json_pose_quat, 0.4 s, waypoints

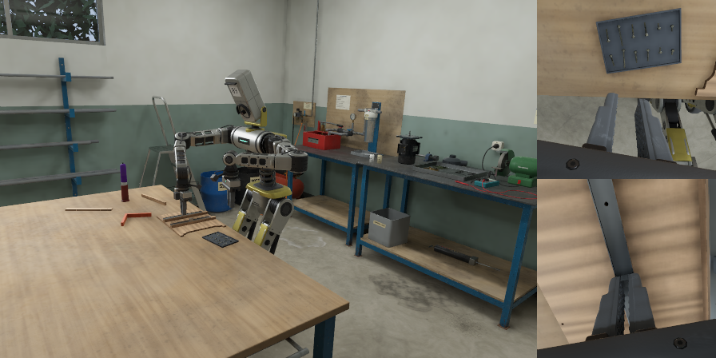R 445 -42 39, -1 0 -100, -2 100 0, 7. L 369 314 173, -1 0 -100, -18 -98 0, 20. Base. Camera 1178 1722 708, -57 -79 -25, -82 58 3
{"right": {"position": [0.445, -0.042, 0.039], "rotation": [0.003, 0.008, -1.000, 0.001], "gripper": 0.007}, "left": {"position": [0.369, 0.314, 0.173], "rotation": [0.001, 0.996, -0.093, -0.003], "gripper": 0.020}, "base": [0.000, 0.000, 0.000]}

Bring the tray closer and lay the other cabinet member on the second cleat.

{"right": {"position": [0.446, -0.042, 0.030], "rotation": [0.004, 0.009, -1.000, 0.000], "gripper": 0.004}, "left": {"rotation": [0.002, 0.996, -0.094, -0.002]}}
